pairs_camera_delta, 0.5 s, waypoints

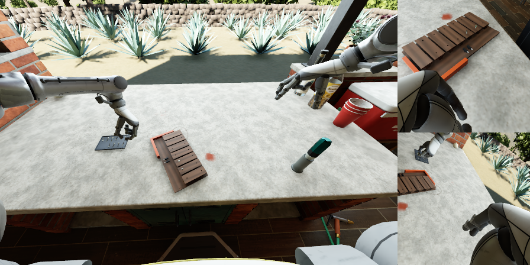R 357 -115 484, 0 70 72, -79 -44 42, 104, tips 9 -10 133, 26 112 135, 7 112 136, -11 43 71. L -354 29 628, -39 89 23, -90 -31 -32, 0, tips 18 -39 123, 19 -63 124, 7 -47 80, -11 -44 71. Base. Camera 549, 0 -69 -72

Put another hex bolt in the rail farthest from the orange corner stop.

R: position x=+0 y=+0 z=+0 rotation rx=+0.0 ry=+0.1 rz=+0.0 grip=-1 thumb thumb_x=+0 thumb_y=+0 thumb_z=+1 index index_x=+0 index_y=+0 index_z=+0 middle middle_x=+0 middle_y=+0 middle_z=+0 ring ring_x=+0 ring_y=+0 ring_z=-1 | L: position x=-81 y=-11 z=+41 rotation rx=+16.6 ry=+18.7 rz=-13.6 grip=+1 thumb thumb_x=+0 thumb_y=+1 thumb_z=+0 index index_x=+0 index_y=+0 index_z=+0 middle middle_x=+0 middle_y=+0 middle_z=+0 ring ring_x=+0 ring_y=+1 ring_z=-1 | base forward=+0 left=+0 turn_left=+0.0
